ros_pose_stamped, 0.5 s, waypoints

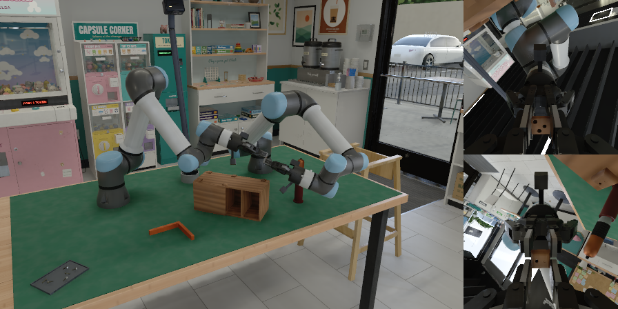R 478 125 267, 67 66 -34, -73 49 -47, 20. L 511 141 232, -66 -67 34, 74 -49 47, 20. Camera 1676 -737 758, -81 48 -32, 51 86 0
right_pose: {position: {x: 0.4778, y: 0.1252, z: 0.2669}, orientation: {x: -0.497, y: 0.649, z: 0.074, w: 0.571}}
right_gripper: {position: 0.0200}
left_pose: {position: {x: 0.5106, y: 0.1412, z: 0.2325}, orientation: {x: 0.571, y: 0.078, z: -0.646, w: 0.501}}
left_gripper: {position: 0.0200}

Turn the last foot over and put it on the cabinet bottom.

right_pose: {position: {x: 0.4778, y: 0.1252, z: 0.2679}, orientation: {x: -0.497, y: 0.649, z: 0.074, w: 0.571}}
right_gripper: {position: 0.0355}
left_pose: {position: {x: 0.5107, y: 0.1411, z: 0.2326}, orientation: {x: 0.571, y: 0.078, z: -0.646, w: 0.501}}
left_gripper: {position: 0.0136}
